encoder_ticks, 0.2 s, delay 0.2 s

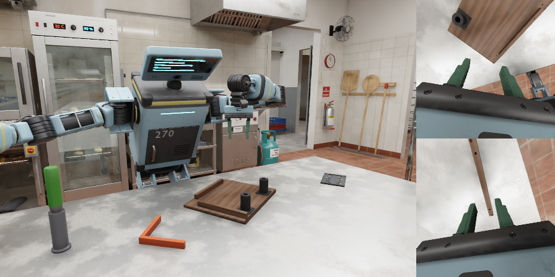R joints 95 69 -46 40 69 -95 -16, 449 -746 90, 0 0 -100, -29 -96 0, 35. L joints 131 37 -82 110 103 -100 -140, 458 147 234, 0 0 -100, -58 -82 0, 58. Torso joints 353. Base. Camera 1322 -444 421, -87 45 -19, 46 89 -1
3128,2832,1520,2504,2838,964,1865,35,3544,2472,1112,3303,3219,907,451,58,353,0,0,2048

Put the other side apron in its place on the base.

3079,2857,1530,2549,2870,977,1887,35,3544,2471,1112,3303,3219,907,452,58,353,0,0,2048
